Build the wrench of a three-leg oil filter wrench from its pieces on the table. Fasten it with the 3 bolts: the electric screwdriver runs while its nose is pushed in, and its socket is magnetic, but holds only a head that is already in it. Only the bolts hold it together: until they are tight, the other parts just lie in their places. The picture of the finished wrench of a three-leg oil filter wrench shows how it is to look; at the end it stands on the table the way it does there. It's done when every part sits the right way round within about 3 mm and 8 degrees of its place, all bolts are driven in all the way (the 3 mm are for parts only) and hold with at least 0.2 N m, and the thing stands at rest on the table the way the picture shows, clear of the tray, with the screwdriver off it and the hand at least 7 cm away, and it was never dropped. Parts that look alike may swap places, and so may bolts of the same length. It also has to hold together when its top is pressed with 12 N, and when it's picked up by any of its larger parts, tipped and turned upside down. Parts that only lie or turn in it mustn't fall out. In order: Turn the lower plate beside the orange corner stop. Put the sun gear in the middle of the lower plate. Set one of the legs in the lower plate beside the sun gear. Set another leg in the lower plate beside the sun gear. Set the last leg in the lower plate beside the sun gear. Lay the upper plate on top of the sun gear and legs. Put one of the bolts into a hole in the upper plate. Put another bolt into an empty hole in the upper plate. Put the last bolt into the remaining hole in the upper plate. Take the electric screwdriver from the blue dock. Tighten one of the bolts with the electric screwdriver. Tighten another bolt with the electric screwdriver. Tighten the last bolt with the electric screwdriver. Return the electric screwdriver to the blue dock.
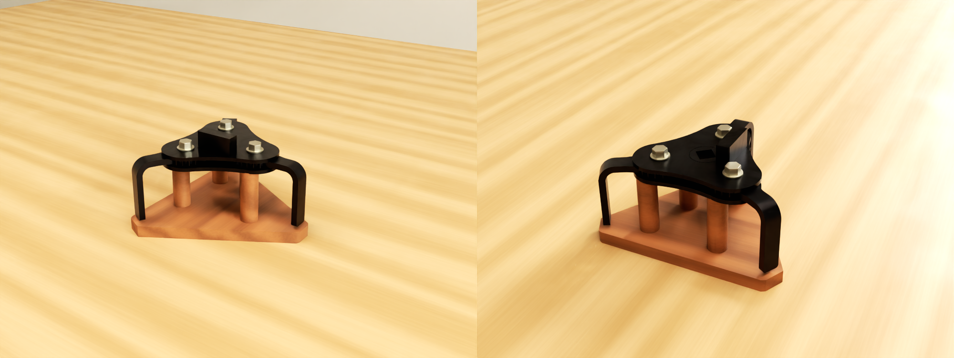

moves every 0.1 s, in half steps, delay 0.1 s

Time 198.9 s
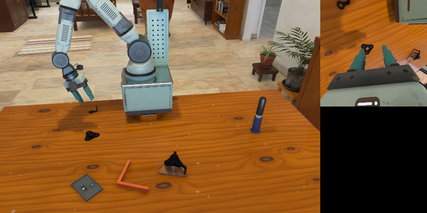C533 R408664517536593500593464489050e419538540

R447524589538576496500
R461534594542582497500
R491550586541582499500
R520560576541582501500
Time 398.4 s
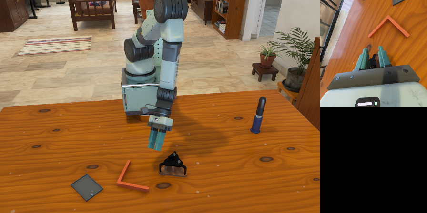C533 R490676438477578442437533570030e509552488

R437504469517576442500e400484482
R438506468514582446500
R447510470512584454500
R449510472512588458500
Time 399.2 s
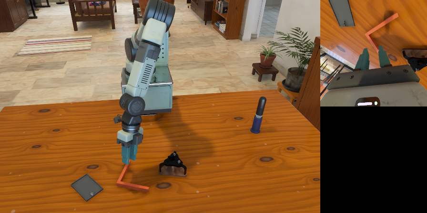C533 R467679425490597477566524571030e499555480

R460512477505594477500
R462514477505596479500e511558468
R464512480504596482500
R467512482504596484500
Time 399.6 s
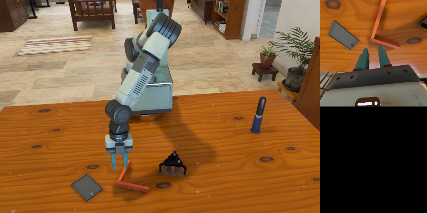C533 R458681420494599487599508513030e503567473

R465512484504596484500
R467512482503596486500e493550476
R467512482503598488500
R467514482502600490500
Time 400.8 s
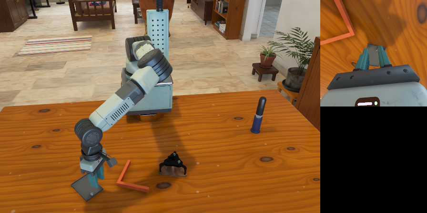C533 R438689409499600499458498409030e495596461

R473522482502594498500
R475530482500586498500
R482540490500560500500
R494544499500526500500
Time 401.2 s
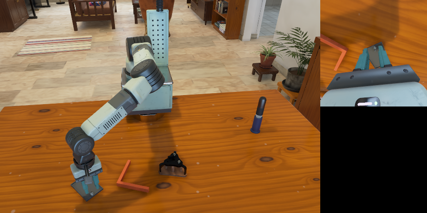C533 R433695406500600501412500453030e488604458

R500532502
R500512500
hold
hold
hold
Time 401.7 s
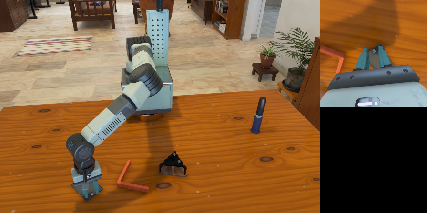C533 R433700406500600501409500458030e486608458

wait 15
R500504502500500500489e504508501
R502514502500498500500
R502522502500494500500
R500518500
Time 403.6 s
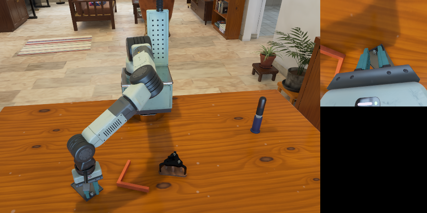C533 R433702406500600501410500457019e487610458

R498514500
R498510498
R500508500
hold
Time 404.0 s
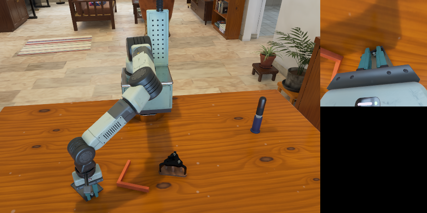C533 R433704406500600501410500456018e486611458

hold
R500504500500500500481
hold
hold
hold
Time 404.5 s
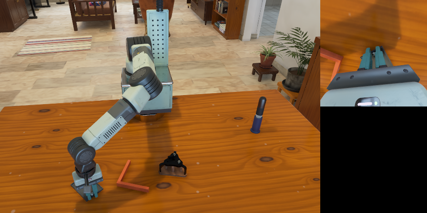C533 R433704406500600500410500456011e486611458

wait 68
R502498500
R502480500
R505460503501496496500
R516446510505486489500
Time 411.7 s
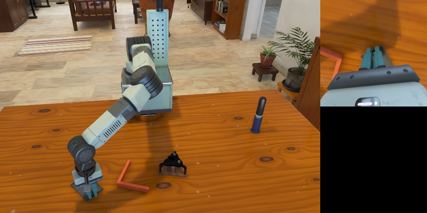C533 R433702406500600500410500456010e486610458

R535446518511470478500e494462501
R557450527514450464500
R575456533513438452500
R584462535508434444500
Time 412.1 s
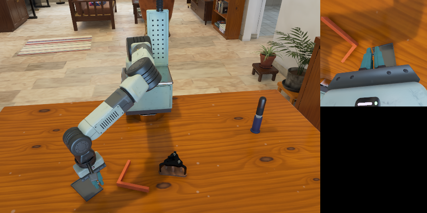C533 R442691411518598510427520434010e485602458

R589464534503434439500e466488498
R591466535498436436500
R589470534495440433500
R586474536489444430500
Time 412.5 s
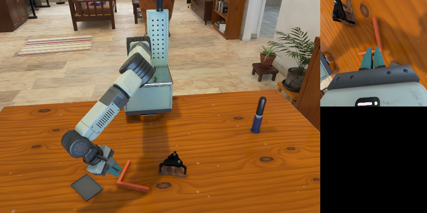C533 R460684418549583527479542412010e479598458

R590478537484448427500
R589484541478454423500e455508500
R591490543475458421500e440510501
R586492538472466424500e438518502
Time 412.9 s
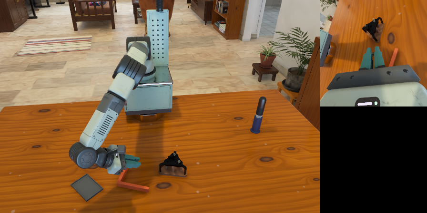C533 R479680426574554541531527409010e472599458

R577498532475476437500
R554508522486488462500
R534516514494496482500
hold
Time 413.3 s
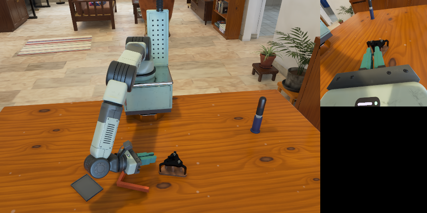C533 R493680432583530547549499413010e464603458

R504504501
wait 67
R502500500
R511502505499500504500
R526504510496498507500
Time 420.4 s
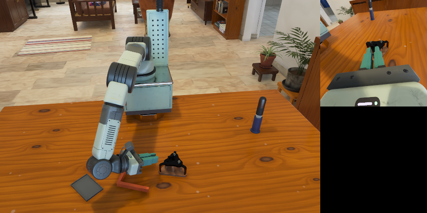C533 R494681432584530546549498413010e465605458

R541508519493498511500
R550510524493500515500
R544512522493500513500
R533516516
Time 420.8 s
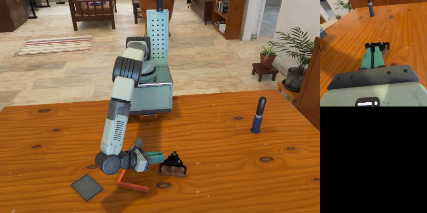C533 R502683436581537545550498413010e471598458

R519514508499500504500
R511512507500500502500
hold
hold
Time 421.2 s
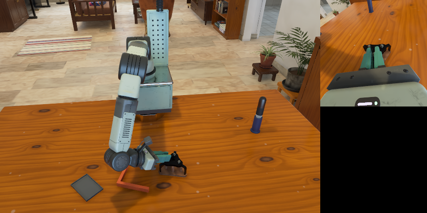C533 R506685438579541545550498413010e475596458

hold
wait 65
R500502500
R500504500
R502508500
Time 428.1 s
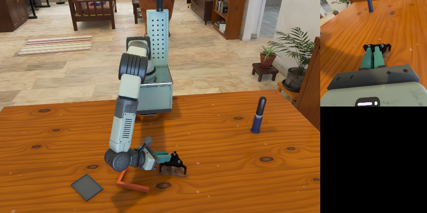C533 R507686438579541545550498413010e475596458

R502508500
R502506500
R502504500
hold
R504504501
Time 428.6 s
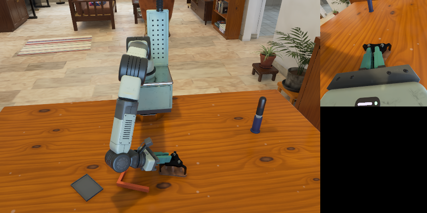C533 R507687438579541545550498414010e475597458

hold
R504502501501500496500
R504502501504500493500
R500500500507500487500
R498500500510500484500
R496500499510502484500
